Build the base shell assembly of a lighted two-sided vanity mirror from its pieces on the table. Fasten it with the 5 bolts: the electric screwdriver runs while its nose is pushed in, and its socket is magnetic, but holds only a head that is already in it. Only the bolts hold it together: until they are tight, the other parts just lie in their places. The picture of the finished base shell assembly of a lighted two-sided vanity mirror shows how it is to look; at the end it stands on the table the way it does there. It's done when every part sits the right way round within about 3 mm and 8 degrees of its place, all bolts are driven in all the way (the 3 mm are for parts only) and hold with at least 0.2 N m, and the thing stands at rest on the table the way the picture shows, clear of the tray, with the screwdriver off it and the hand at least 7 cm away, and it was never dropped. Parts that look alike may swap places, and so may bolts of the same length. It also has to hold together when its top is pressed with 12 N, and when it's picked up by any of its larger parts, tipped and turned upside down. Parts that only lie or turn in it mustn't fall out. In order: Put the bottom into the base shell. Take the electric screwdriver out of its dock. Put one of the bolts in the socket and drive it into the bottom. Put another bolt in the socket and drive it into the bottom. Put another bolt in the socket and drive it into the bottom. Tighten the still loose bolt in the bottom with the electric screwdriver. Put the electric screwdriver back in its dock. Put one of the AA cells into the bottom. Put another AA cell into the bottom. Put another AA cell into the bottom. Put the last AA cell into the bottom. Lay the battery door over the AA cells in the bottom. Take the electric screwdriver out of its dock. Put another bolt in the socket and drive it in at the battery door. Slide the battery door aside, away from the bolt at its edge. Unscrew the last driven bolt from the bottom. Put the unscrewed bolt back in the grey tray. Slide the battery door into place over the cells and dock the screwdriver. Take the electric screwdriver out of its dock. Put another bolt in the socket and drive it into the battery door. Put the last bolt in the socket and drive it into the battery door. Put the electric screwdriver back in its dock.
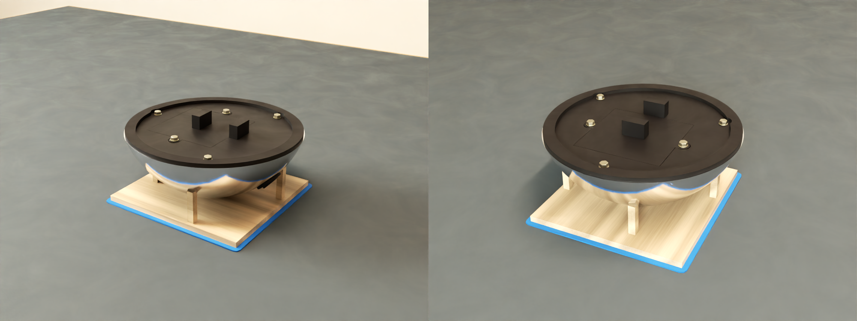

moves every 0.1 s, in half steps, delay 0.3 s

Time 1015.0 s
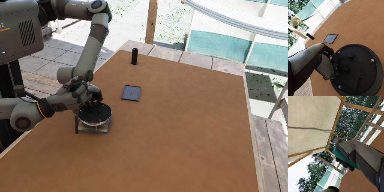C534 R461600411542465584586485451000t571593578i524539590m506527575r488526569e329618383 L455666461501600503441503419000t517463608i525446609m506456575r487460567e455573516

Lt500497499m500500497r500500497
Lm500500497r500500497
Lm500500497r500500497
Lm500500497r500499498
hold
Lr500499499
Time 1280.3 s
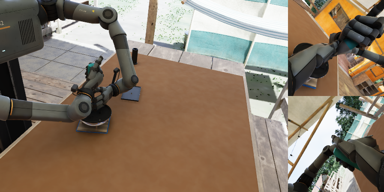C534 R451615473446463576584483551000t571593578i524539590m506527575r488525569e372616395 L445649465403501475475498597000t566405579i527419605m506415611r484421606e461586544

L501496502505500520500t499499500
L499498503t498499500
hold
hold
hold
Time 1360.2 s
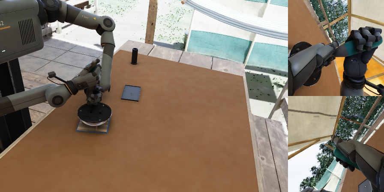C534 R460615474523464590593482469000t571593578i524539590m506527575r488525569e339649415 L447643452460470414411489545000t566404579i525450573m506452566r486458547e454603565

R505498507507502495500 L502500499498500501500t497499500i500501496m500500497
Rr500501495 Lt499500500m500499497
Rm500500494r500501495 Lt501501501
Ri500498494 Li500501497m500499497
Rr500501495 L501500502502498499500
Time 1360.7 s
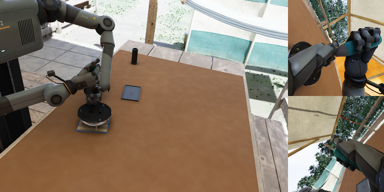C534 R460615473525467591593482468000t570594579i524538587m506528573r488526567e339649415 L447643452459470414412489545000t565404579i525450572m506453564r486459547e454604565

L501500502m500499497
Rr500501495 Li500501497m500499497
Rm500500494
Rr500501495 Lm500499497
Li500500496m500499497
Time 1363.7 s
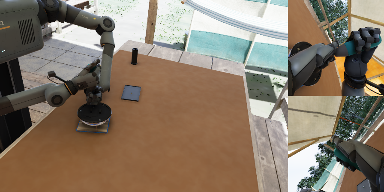C534 R460615473525466591593482468000t570594579i524538586m506527572r488525565e339649415 L447643452460470413411489545000t567405579i525453571m506457553r486459547e454604565

R477500495499418498500m500500494r500501495 L527498492499418498500i500500496e456596490
R474500488499406498500i500498494r500501495 L532498495499406498500m500498500
R474500482499400498500 L534498501500400500500i500499496
R478502480499402498500 L531502508499402503500i500499495e432602418
R512502504499534503500r500501495 L504504499503500501500
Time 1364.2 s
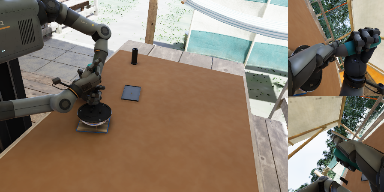C534 R455615474483465592598481511000t570594579i524538586m506527572r488524565e355628394 L452643450500469405401490504000t566405579i525454570m506457553r486459547e447618566

R519502510
R502504493499550503500m500500494r500502494 L492510490508506499500i500499496
L499512490t502501500i500498496
Ri500498494 Li500498496
R506508494 L504510494503502501500i500499496 B500500499
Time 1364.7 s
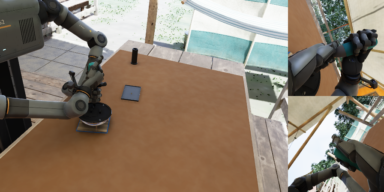C534 R452614475460467585591482536000t570593579i524537586m506526571r488524564e366617392 L455641451520465408402492482000t565404579i525457566m506457553r486458547e443625563

B500500500
L504514488i500499497 B500500500
L507508489503500501500i500499497
Li500499497
Lt499500500
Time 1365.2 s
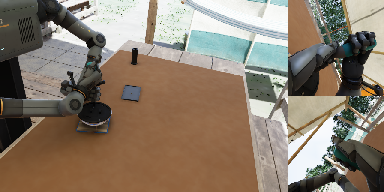C534 R452614475463467587593481532000t571593579i524536586m506526571r488524564e365618392 L455639451522464410403493479000t566405579i525459561m506457553r486458547e443626562

R512508492501522504500 L497514484503520503500
R514508493499542504500 L490514483503542503500
R516504498499540504500i500498493m500501494 L497508492504540499500t502501501i500498499 B500500501
R517504507501518504500r500501494 L501506497 B500500502
R510504503 L499508498i500498499 B500500503
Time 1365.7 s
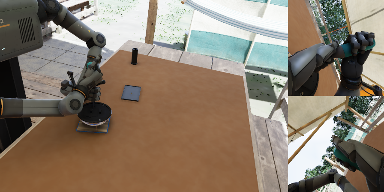C534 R452614474472467590595481523000t570593579i524536586m506526571r488524564e359623392 L453640450518463409402493483000t565404579i525458559m506457553r486458547e443625562

L499506496502538499500i500498499
R502502506 L504504501
hold
R497502503 L502502499
R498504501
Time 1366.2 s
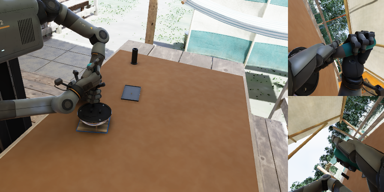C534 R456615474483466593598482512000t571593579i524536586m506526571r488524563e356625393 L453640450504464407400493499000t567405579i525457557m506457553r486458547e446620565

L501502497500502500500
R498504501 L501502497
hold
hold
L502502499500502500500
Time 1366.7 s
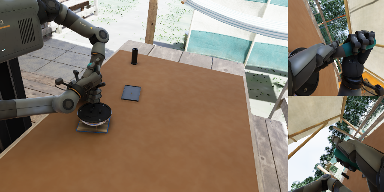C534 R455615474482467593598481512000t571593579i524536586m506526571r488524563e357625393 L453640450504464407400493499000t567405579i525457557m506457553r486458547e446620565

R499504503501502502500 L501502497
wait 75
R499502503 L502504499503502501500i500499498m500499498
L502506499504504501500i500498504m500499506r500500507
L503510501506504500500i500494514m500496518r500497519
R499500504 L503512501509504501500i500490519m500488527r500490529
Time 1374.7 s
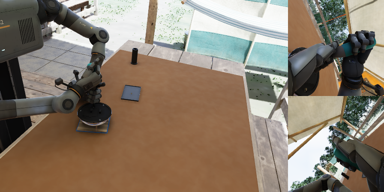C534 R455615474483467593598481512000t571593579i524536586m506526571r488524563e356625393 L453640450503464407400493499000t567405579i525457557m506457553r486458547e446620565

R499500504 L505508502509504501500i501489517m500491521
L507506502508504499500i501482517m500486523r499487520
L505506502508506499500i501488508m500495508r500496506
L499506504509506501500i501485514m500491513r500494512
L499506503511504500500i500497507r500496507
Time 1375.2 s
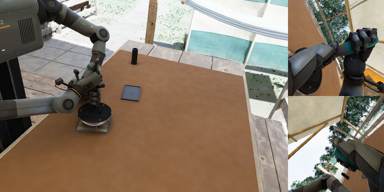C534 R455614474482467593597480512000t571593579i524536585m506526571r488524563e357625393 L452642450501470405400492501000t567405579i525452576m506449577r486452574e446618567

L499506503512502498500i500495508m500490513r499491511
L499506504514500497500i500499504r500493507
L500504506514500497500i501492507m500489508r499490508
L498504507514500497500i500494506m500491506r499492506
L498504507514500497500i501488506m500485509r499488508
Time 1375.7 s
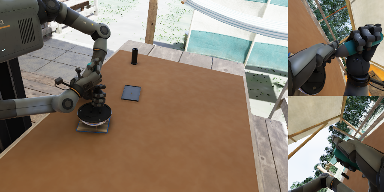C534 R455614475483467593598482511000t571593579i524536585m506526571r488524563e356625393 L453644451498479402400492504000t567405580i526436592m506437597r486442591e447615569

L499504504512500498500i501490505m500488506r499490505
Li501492504r499491505
hold
hold
hold
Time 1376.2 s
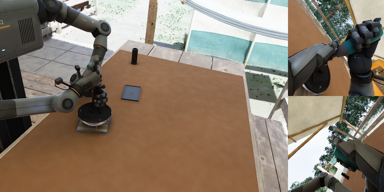C534 R455614475483467593598482511000t571593579i524536585m506526571r488523563e356625393 L452646452498491400400494503000t567405580i527423602m506419610r485426603e448612572

hold
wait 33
L501500508502500499500e503488503
L500500519506500498500
L501500525506500498500
L501502525506500498500
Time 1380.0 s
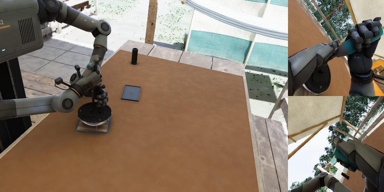C534 R455614475483467593598482511000t571593579i524536585m506526571r488523563e356625393 L452646452498492400400494503000t567405580i527419605m506416610r484421606e448611573

L502502525508500497500
L502502525507500495500
L505500526508508497500
L508498527508516499500
L508494529510520499500
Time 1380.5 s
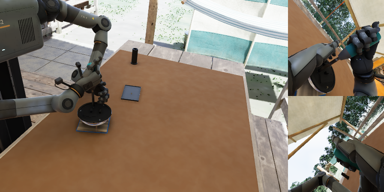C534 R455614475483467593598482511000t571593579i524536585m506526571r488523563e356625393 L453647459498499400400497502000t567405580i527419605m506416610r484421606e447606578

L508494529510520499500
L509494531510520499500
L510496528510520499500
L507498519508514499500
hold
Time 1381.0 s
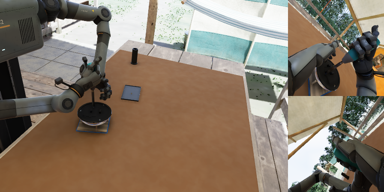C534 R455614475483467593598482511000t571593579i524536585m506526571r488523563e356625393 L454646467483507402401497517000t567405580i527419605m506416610r484421606e447596584

L501500502
hold
hold
hold
Li500499501
Lt498503504i500495506m500507499r500502499
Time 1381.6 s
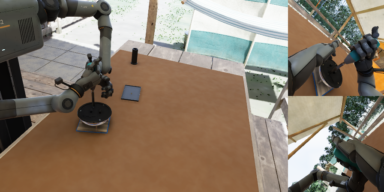C534 R455614475483467593598482511000t571593579i524536585m506526571r488523563e356625393 L455646470476512404403497524000t567405580i527419605m506416610r484421606e446588587

Lt490509511i501486513m500526489r501514495
Lt480514514i501480514m500539469r503534481
Lt473513510i502476508m500533462r503536464
Lt480510507i501488503m500518470r501526461
Lt490504500m500505485r500509473
Lt497503501i500499500m500501494
Lt498502500m500501495r500500496
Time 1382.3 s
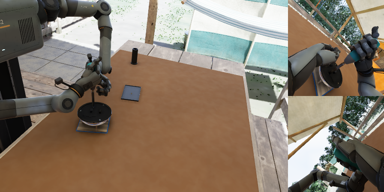C534 R455614475483467593598482511000t571593579i524536585m506526571r488523563e356625393 L454646470476512404403497524000t543419594i529393620m506456577r487458578e446588587

Lt498501500
hold
hold
hold
hold
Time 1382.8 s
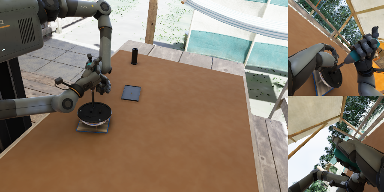C534 R455614475483467593598482511000t571593579i524536585m506526571r488523563e356625393 L454646470476512404403497524000t535423595i530390620m506460565r487462559e446588587

hold
hold
hold
hold
hold
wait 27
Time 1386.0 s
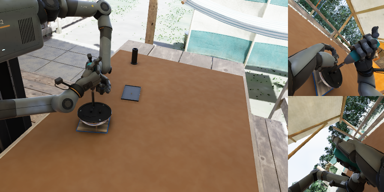C534 R455614475483467593598482511000t571593579i524536585m506526571r488523563e356625393 L454646470476512404403497524000t535422594i530390620m506460564r487462559e446588587

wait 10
L500498500
R500494500 L502496506
R500486500 L504492511
R500480500 L503490514
R498478501 L502490516
R498478501 L502490516
R498482501 L503492514
R498490501
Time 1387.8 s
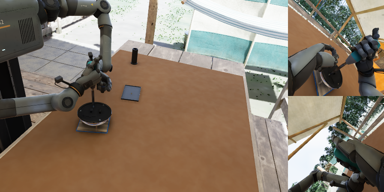C534 R455612475484466593598482511000t571593579i524536585m506526571r488523563e356625392 L455644473476512404403497524000t535422594i530390620m506460564r487462559e444586589

R498496501499500498500 L501498502
hold
R500498500
hold
hold
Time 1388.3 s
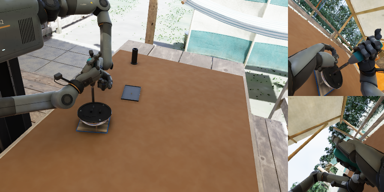C534 R455609475483466592598482511000t571593579i524536585m506526571r488523563e356624392 L456643475476512404403497524000t535422594i530390620m506460564r487462559e443584591

Lt500502502
Lt499516516i500501501m500499502r500500501
Lt494543529i500503503m500499505r500499503
Lt488568527i499504503m500497508r500499504
Lt486568514m500498507r500499505
Lt487552500m500498505r500499504
Lm500499503r500498503
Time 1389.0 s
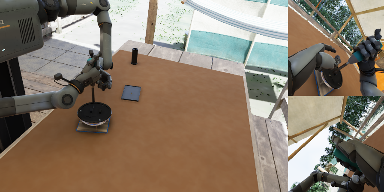C534 R455609475483466592598482511000t571593579i524536585m506526571r488523563e356624392 L456643475476512404403497524006t533448617i529391622m506459568r487462561e443584591

Lt496513496m500499502
Lr500499501
hold
hold
hold
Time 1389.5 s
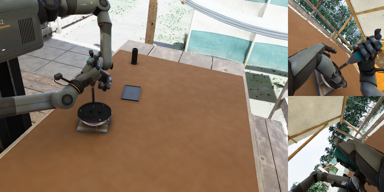C534 R455609475483466592598482511000t571593579i524536585m506526571r488523563e356624392 L456643475476512404403497524070t518512622i529394623m506456575r487460566e443584591

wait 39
R499492498498498501500 L501500502499500504500
R501480496499496503500 L501500502497500510500
R502482495499494504500 L503496503493500517500
R503496497499494503500 L504492505491500522500
R501506497499496503500 L506486506490498527500
L510478503490498531500
